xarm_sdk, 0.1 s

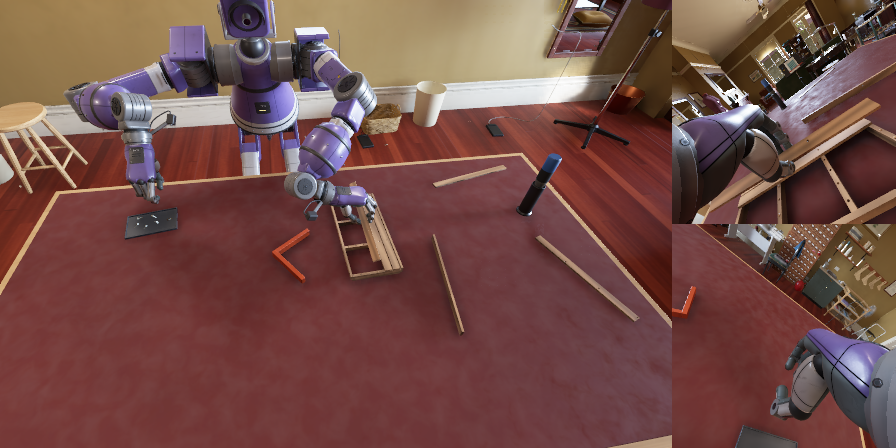R 511 -277 174, -1 -1 -100, 100 0 -1, 16, tips 17 25 106, 17 68 108, 7 43 74, -10 40 66. L 588 264 82, -2 39 -92, 1 -92 -39, 15, tips 15 -32 124, 24 -62 125, 6 -62 125, -10 -44 56. Base. Camera 1247 61 789, -67 13 -73, 17 99 2
right.set_servo_cartesian([510.7, -276.6, 174.4, -179.6, 0.3, 90.0])
right.set_gripper_position(138)
right.move_thumb(17.0, 25.1, 106.4)
right.move_index(17.1, 68.3, 107.6)
right.move_middle(6.6, 43.2, 73.7)
right.move_ring(-9.9, 40.3, 65.8)
left.set_servo_cartesian([588.0, 263.6, 81.7, -156.9, 0.8, 0.7])
left.set_gripper_position(134)
left.move_thumb(15.2, -31.8, 124.1)
left.move_index(24.1, -61.8, 125.5)
left.move_middle(6.1, -62.1, 125.1)
left.move_ring(-10.0, -43.5, 55.8)
base.move(0.0, 0.0, 0.0)

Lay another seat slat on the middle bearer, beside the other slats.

right.set_servo_cartesian([510.7, -276.2, 174.4, -179.6, 0.3, 90.0])
right.set_gripper_position(141)
right.move_thumb(17.0, 25.0, 106.4)
right.move_index(17.1, 68.4, 107.6)
right.move_middle(6.6, 43.2, 73.8)
right.move_ring(-9.9, 40.4, 65.8)
left.set_servo_cartesian([588.7, 268.3, 64.4, -154.8, 0.5, 1.7])
left.set_gripper_position(3)
left.move_thumb(17.2, -49.8, 118.1)
left.move_index(21.9, -51.7, 121.8)
left.move_middle(5.6, -54.2, 121.9)
left.move_ring(-9.9, -43.6, 55.8)
base.move(0.0, 0.2, 0.0)
